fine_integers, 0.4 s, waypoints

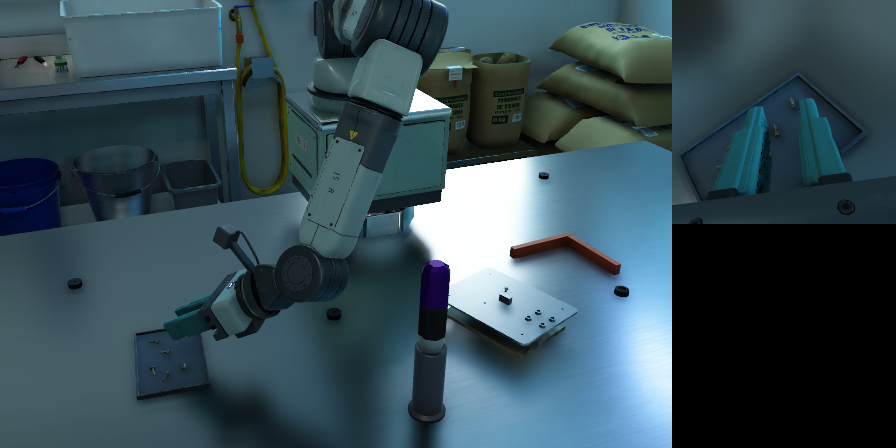R 330 -414 814, -51 -71 -49, -81 58 1, 24. Camera 1160 -483 1364, -84 30 -44, 34 94 -1
33046,-41394,81412,9801,-18890,5649,2417

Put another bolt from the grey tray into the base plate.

32898,-42941,79960,10274,-18187,6437,2417
